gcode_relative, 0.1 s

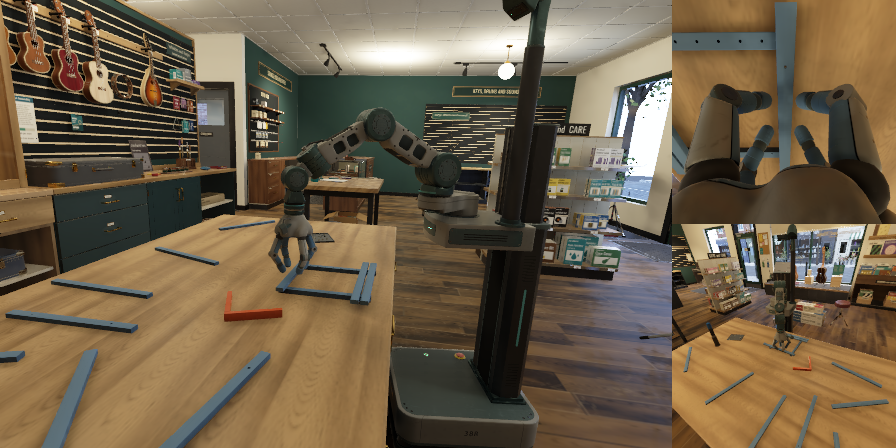R 620 289 48, 0 0 -100, 59 -81 0, 51, tips 0 -35 156, 34 0 156, 0 35 156, -35 0 156. Base. Camera 474 1295 398, 2 -98 -21, -100 -3 4

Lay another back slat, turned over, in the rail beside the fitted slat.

G91 G1 X0.3 Y-0.3 Z-3.8 A0.0 B0.0 C0.0 S50.1
M100 (thumb) 0.0 -8.2 2.3
M100 (index) 10.9 0.0 2.9
M100 (middle) 0.0 10.1 2.9
M100 (ring) -11.2 0.0 2.9
